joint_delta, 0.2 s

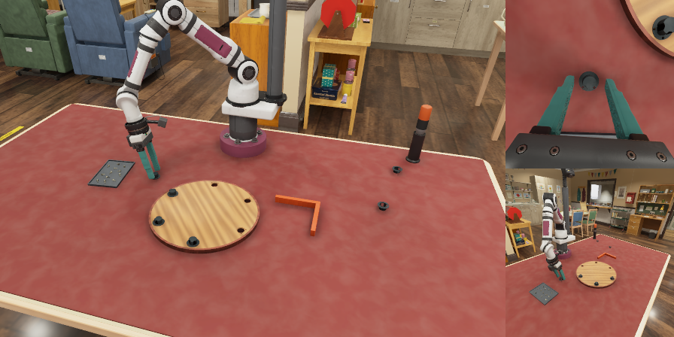R joints 47 42 109 8 44 6, 276 -217 23, 5 25 -97, 98 16 9, 46. Camera 1225 368 724, -81 -22 -54, -27 96 1

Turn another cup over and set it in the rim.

R455478542443410583500
